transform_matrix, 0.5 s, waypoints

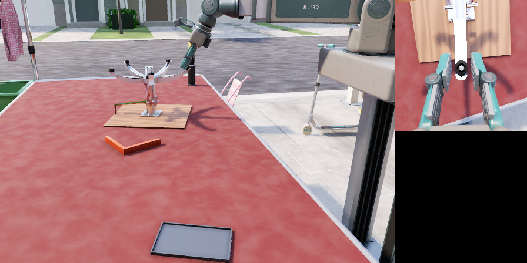R 560 -359 213, 43 -15 -89, -33 -94 0, 26. Base. Camera 782 954 456, -19 -91 -36, -98 20 0
matrix: 0.841 -0.333 0.426 0.560 -0.296 -0.943 -0.153 -0.359 0.453 0.002 -0.892 0.213; gripper: 0.026
base: 0.000 0.000 0.000

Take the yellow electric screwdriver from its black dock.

matrix: 0.841 -0.333 0.427 0.556 -0.296 -0.943 -0.153 -0.358 0.453 0.002 -0.891 0.233
